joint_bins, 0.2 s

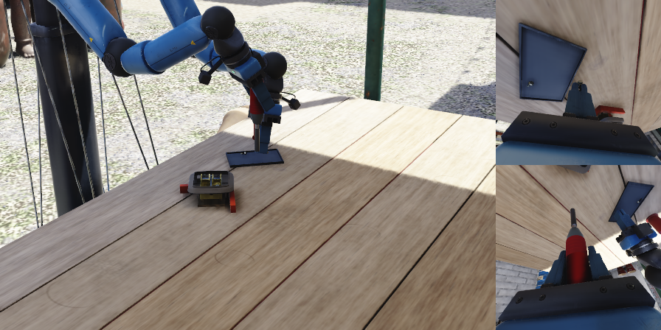R joints 3 42 76 26 -101 -52, 704 -149 238, 25 41 -88, -85 53 1, 38. L joints -15 31 64 19 -86 -112, 608 -5 49, 4 -36 -93, 79 -56 25, 3. Torso joints 660. Base. Camera 1514 -1475 740, -50 77 -39, 84 54 -2

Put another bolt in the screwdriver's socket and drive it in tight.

128 128 128 128 128 128 76 131 126 128 144 138 166 0 128 128 128 128
